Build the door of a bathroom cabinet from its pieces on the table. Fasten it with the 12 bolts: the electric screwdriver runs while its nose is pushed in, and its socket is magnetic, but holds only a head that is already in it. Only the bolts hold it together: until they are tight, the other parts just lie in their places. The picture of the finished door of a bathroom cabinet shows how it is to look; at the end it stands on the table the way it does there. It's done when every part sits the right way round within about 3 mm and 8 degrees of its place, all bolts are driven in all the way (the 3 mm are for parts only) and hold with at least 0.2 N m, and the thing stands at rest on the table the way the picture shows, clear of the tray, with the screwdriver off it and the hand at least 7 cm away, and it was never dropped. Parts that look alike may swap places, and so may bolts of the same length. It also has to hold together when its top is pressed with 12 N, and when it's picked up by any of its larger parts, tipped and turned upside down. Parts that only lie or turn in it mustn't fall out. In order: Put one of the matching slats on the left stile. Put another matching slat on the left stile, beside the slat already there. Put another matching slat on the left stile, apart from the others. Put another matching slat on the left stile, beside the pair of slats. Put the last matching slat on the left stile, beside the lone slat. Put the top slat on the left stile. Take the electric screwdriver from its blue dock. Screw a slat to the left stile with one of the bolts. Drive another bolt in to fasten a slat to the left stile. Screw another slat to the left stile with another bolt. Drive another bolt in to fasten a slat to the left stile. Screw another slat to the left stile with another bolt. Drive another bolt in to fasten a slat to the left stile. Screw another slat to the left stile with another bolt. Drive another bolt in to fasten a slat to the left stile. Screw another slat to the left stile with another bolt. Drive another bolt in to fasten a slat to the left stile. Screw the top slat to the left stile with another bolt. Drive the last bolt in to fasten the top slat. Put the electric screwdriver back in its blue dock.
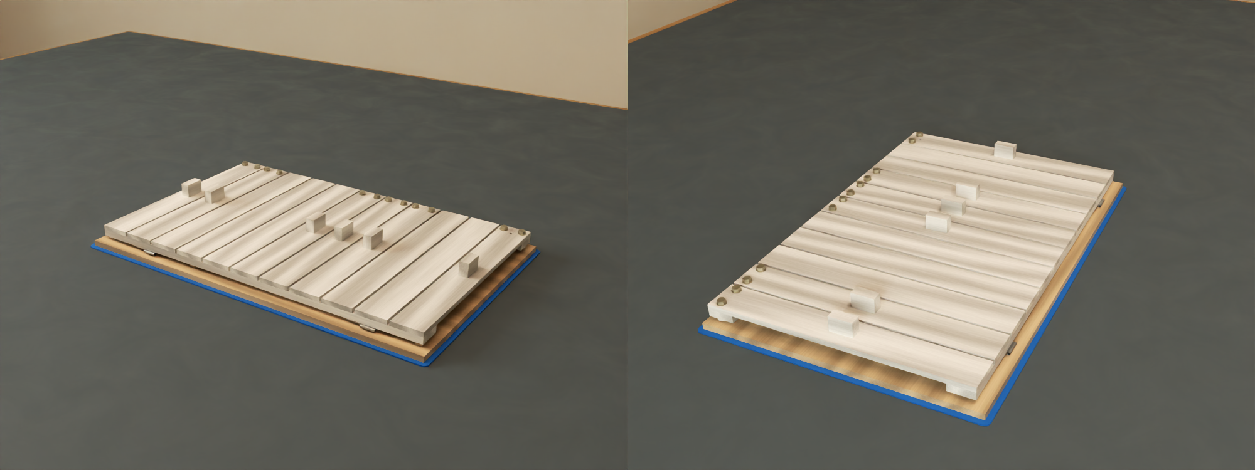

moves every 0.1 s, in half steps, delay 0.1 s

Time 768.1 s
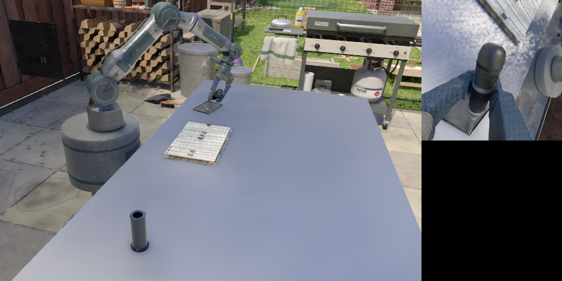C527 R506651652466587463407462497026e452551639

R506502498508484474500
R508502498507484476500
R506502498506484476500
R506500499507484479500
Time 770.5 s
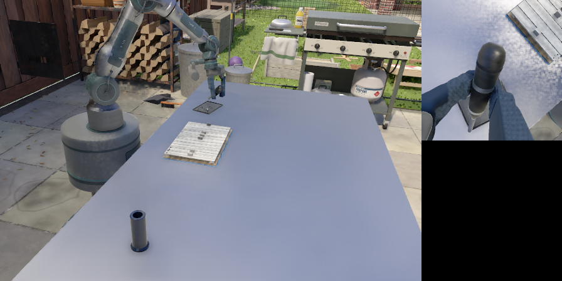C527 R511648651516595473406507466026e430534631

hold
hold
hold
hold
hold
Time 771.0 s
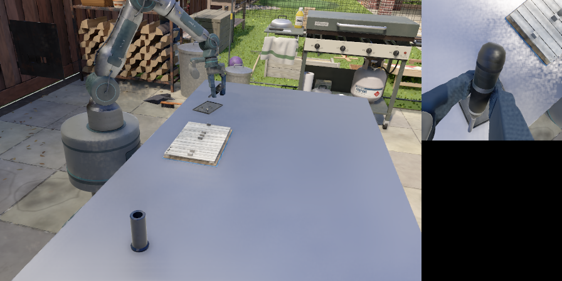C527 R511646651516595473406506466026e430534630

hold
hold
hold
hold
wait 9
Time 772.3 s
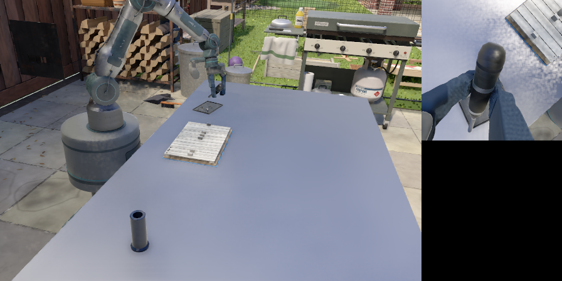C527 R511646651516595473406506466026e430534630

hold
hold
hold
hold
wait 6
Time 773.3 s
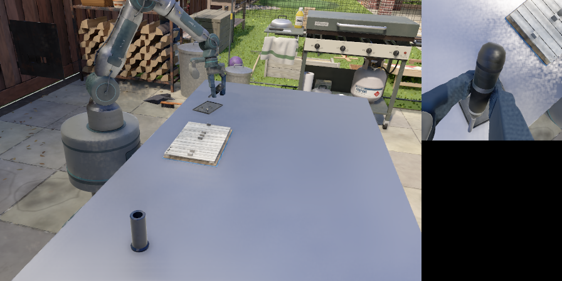C527 R511646651516595473406506466026e430534630

hold
hold
hold
hold
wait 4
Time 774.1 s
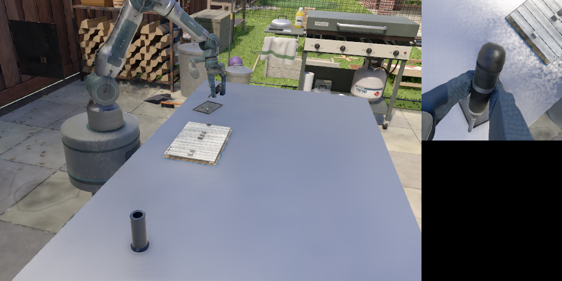C527 R511646651516595473406506466026e430534630

hold
hold
hold
hold
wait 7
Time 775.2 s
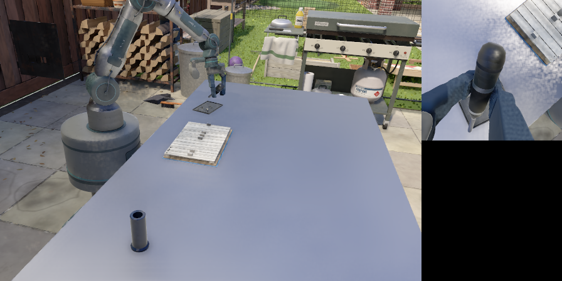C527 R511646651516595473406506466026e430534630

hold
hold
hold
hold
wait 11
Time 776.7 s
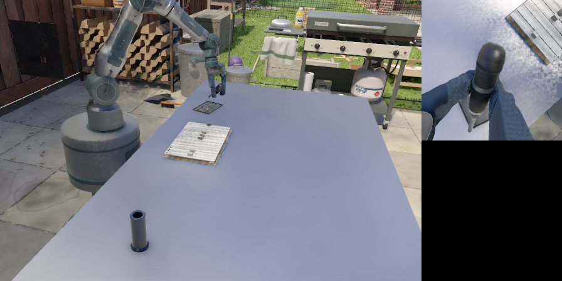C527 R511646651516595473406506466026e430534630

hold
hold
hold
hold
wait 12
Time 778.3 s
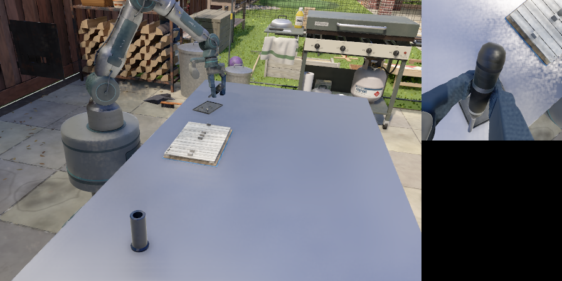C527 R511646651516595473406506466026e430534630

hold
hold
hold
hold
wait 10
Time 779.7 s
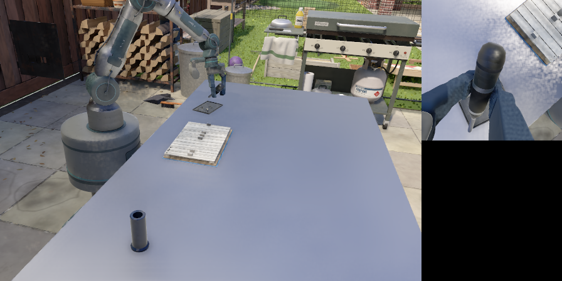C527 R511646651516595473406506466026e430534630

hold
hold
hold
hold
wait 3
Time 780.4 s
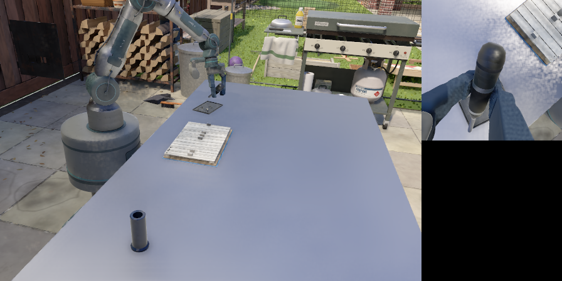C527 R511646651516595473406506466026e430534630

hold
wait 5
R496490499
R493482495496502499500
R481468487493508497500
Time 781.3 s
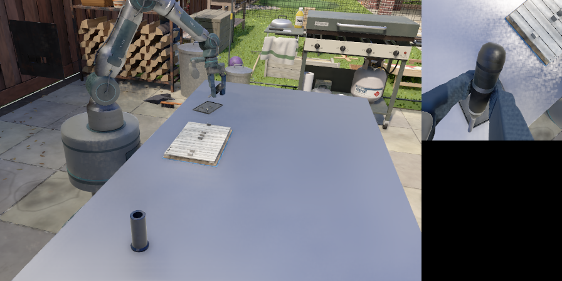C527 R511645650516595473406506466026e429534630

R468458471485514494500
R456450449479518495500
R448450427474520496500
R444452412474522497500
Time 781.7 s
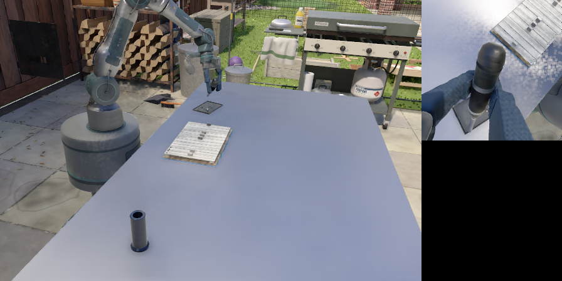C527 R505637643516590460403506475026e424531628

R442458406474522496500
R443462407474522497500
R444466408474522500500
R445468409474520501500
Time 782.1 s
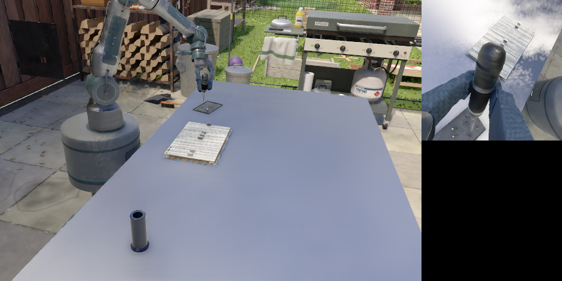C527 R493630624511581443401506489026e416527623

R447472409474520502500
R450474411476520501500
R453476411476520502500
R454476411476518503500
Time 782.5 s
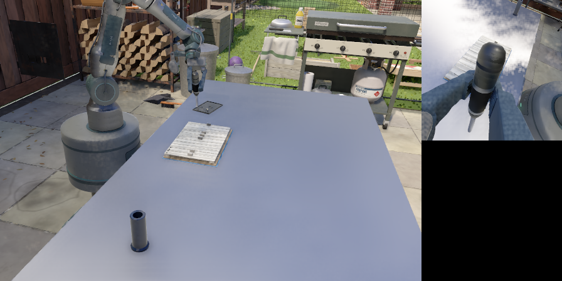C527 R483625606501570429400504502026e412526619

R455480414476520505500
R457482415476520506500
R460484418476520505500
R461484419475520506500
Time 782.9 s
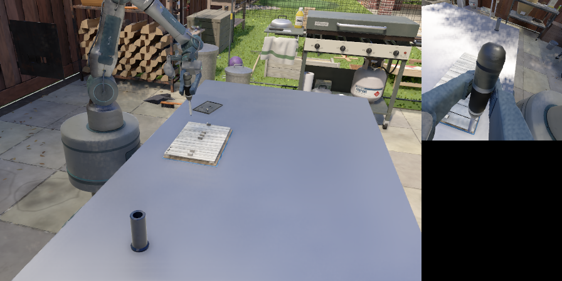C527 R475621589489558419401503515026e411525617

R461486422475520507500
R465490428474522510500
R470494433474522511500
R479500446476522511500
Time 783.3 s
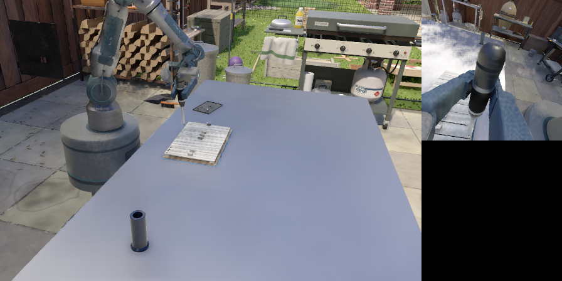C527 R468619573474542413404502530026e416527615

R485506463480518509500
R493510481484514508500
R495512493489508505500
R496510500495504502500
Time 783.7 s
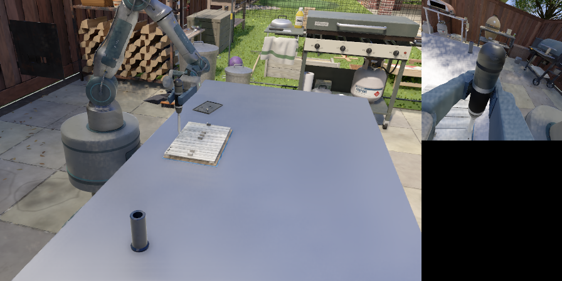C527 R466621567461528412409500541026e428531614

hold
hold
hold
hold
hold
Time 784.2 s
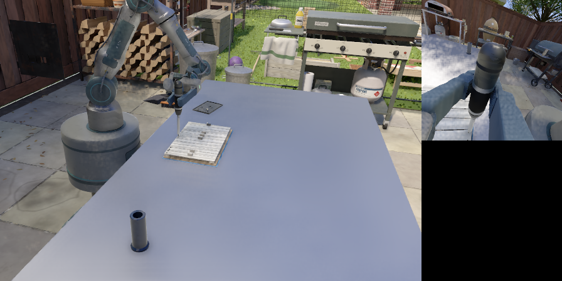C527 R465622567460526412409500542026e431532615

hold
hold
hold
hold
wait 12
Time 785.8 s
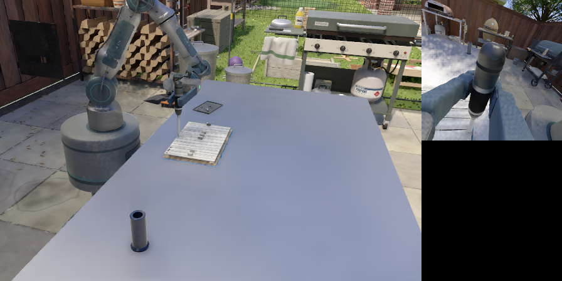C527 R465622567460526412409500542026e431532615

hold
hold
hold
hold
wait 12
